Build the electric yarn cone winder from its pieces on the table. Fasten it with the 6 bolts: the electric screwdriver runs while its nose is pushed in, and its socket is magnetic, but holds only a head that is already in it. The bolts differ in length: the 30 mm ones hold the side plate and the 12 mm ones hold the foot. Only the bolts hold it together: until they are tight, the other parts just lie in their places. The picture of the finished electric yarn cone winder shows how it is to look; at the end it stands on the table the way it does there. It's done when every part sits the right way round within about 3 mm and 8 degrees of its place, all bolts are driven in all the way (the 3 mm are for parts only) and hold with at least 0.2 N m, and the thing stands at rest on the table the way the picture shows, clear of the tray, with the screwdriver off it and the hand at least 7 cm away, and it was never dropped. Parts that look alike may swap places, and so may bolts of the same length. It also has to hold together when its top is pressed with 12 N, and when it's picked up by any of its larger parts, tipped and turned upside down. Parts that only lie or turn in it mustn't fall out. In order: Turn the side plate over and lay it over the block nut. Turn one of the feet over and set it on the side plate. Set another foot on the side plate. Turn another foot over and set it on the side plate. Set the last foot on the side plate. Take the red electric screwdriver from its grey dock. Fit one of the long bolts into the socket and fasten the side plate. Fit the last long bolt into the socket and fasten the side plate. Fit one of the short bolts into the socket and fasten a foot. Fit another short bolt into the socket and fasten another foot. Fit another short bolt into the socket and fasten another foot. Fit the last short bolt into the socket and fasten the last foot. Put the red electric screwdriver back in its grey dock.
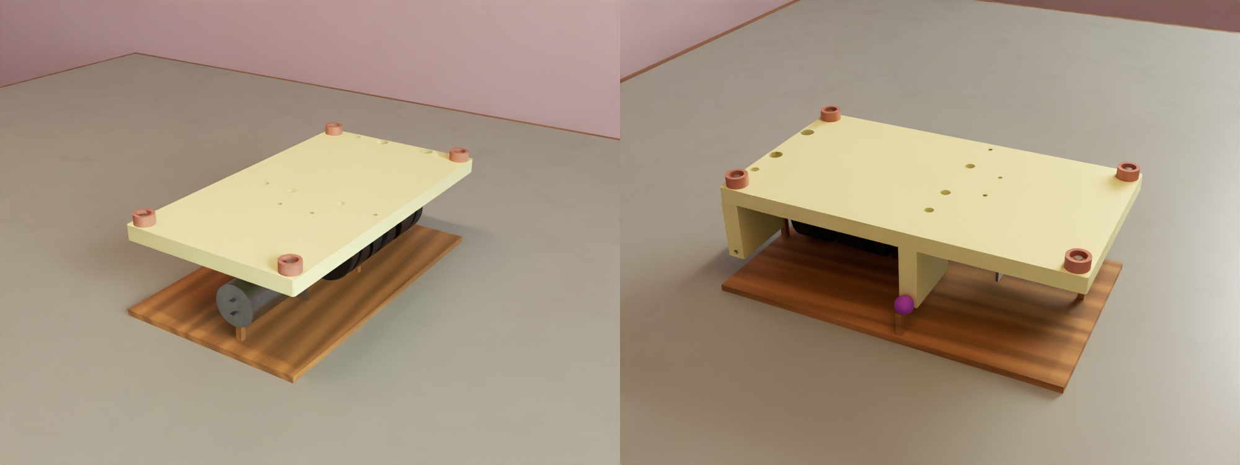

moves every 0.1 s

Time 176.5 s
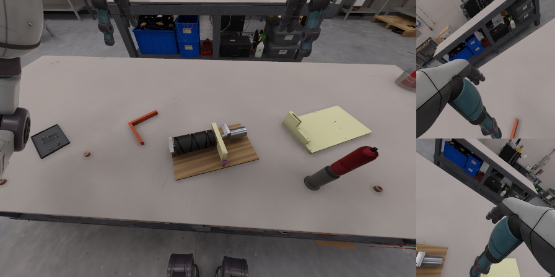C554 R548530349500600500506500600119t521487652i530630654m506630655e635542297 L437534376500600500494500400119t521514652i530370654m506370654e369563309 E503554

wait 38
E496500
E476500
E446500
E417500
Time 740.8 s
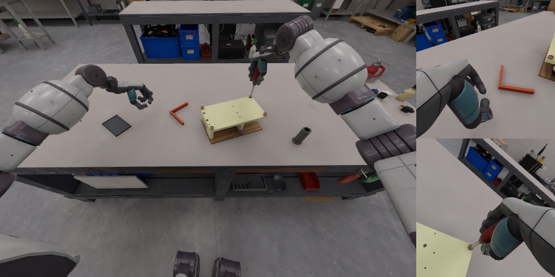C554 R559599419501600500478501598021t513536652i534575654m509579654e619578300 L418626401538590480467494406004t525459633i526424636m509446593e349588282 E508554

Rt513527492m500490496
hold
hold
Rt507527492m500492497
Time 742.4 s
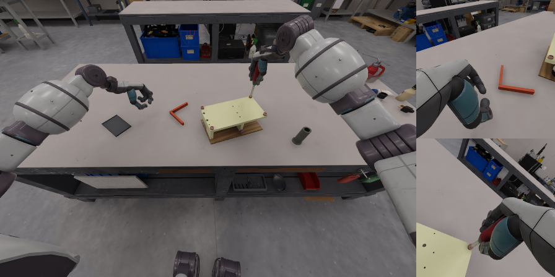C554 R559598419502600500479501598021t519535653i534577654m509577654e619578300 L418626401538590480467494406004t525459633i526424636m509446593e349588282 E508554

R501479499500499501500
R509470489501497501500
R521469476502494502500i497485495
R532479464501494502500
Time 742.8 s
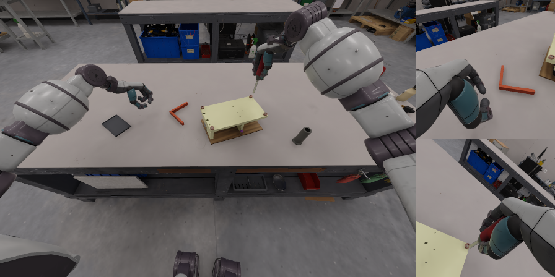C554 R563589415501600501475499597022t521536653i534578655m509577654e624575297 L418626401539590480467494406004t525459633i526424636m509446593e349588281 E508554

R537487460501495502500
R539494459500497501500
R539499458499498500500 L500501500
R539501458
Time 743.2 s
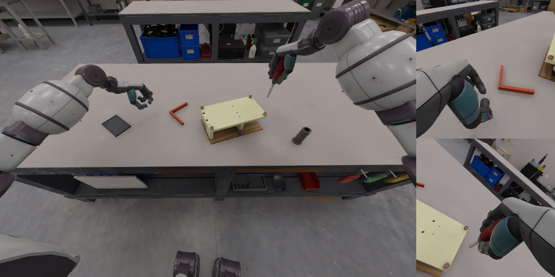C554 R577586399500600502470498595022t521536653i534578655m509577654e637576282 L418626401538590480467494406004t525459633i526424636m509446593e349588281 E508554

R539501458
R540503458498501500500t504527491e531492453
R541504458498502500500
R541504458498502500500
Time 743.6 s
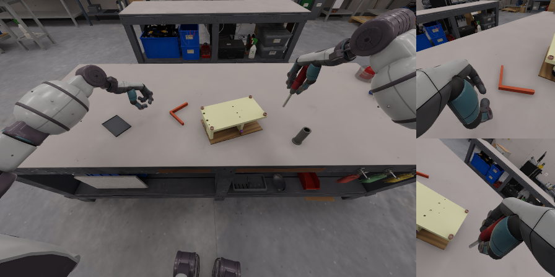C554 R593588383500600502471498596022t521536653i534578655m509577654e650574263 L418626401539590480467494406004t525459633i526424636m509446593e349588281 E508554

R541504457498502499500
R540502459498502499500
R540502461498502499500
R533508468
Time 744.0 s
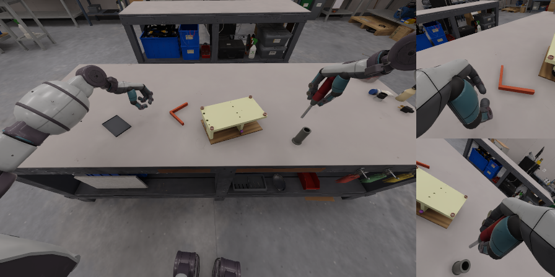C554 R609589366501600500474500596022t521536653i534578655m509577654e660568242 L418626401539590480467494406004t525459633i526424636m509446593e349588281 E508554

R524517476499501500500
R512521486
R505517494
R500510499
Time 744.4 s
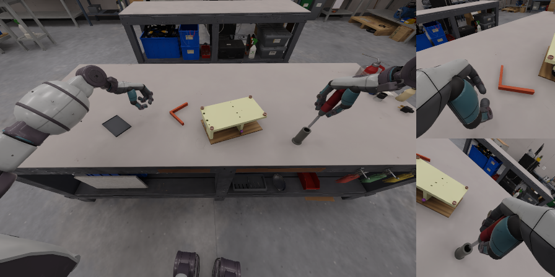C554 R615596359501600499475501597022t521536653i534578655m509577654e663564231 L418626401538590480467494406004t525459633i526424636m509446593e349588281 E508554

hold
Rt503527491
hold
hold
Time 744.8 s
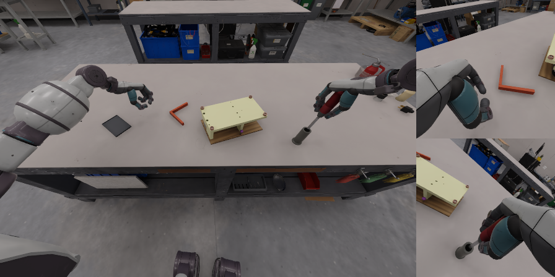C554 R616597359501600499475501597022t521536653i534578655m509577654e663565231 L418626401538590480467494406004t525459633i526424636m509446593e349588281 E508554

hold
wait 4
Ri497486496
hold
hold
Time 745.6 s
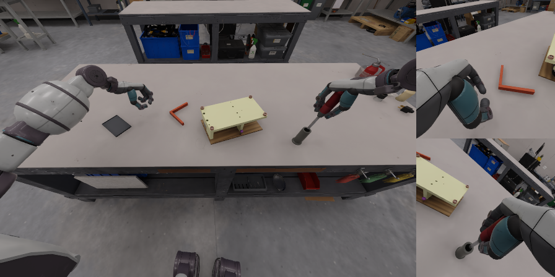C554 R616597359501600499475501597022t521536653i533578655m509577654e663565231 L418626401538590480467494406004t525459633i526424636m509446593e349588281 E508554

Ri498485495
hold
hold
hold
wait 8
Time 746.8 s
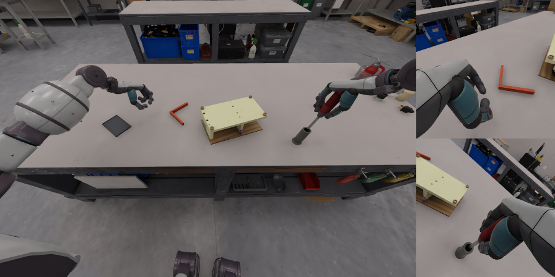C554 R616597359501600499475501597022t521536653i534578655m509577654e663565231 L418626401538590480467494406004t525459633i526424636m509446593e349588281 E508554

R499503499499500500500
R498510499498500500500
R498520498t503527491e500502500
R499527498499500500500
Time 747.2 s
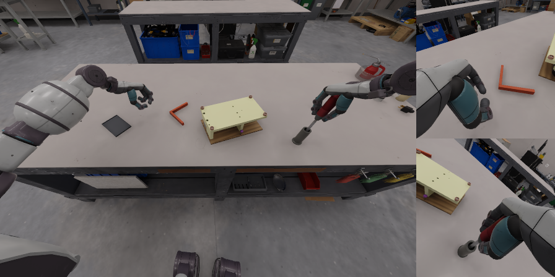C554 R615603359501600497475503597022t521536653i534578655m509577654e663565231 L418626401538590480467493406004t525459633i526424636m509446593e349588281 E508554

R500531498
R500531499
R500531500
R500526500
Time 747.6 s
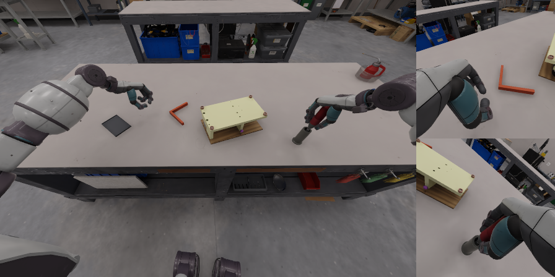C554 R615615358501600497475504597022t520536653i534578655m509577654e662568229 L418625401538590480467494406004t525459633i526424636m509446593e349588281 E508554

R499519500
R499513499
R499509499
R499506499
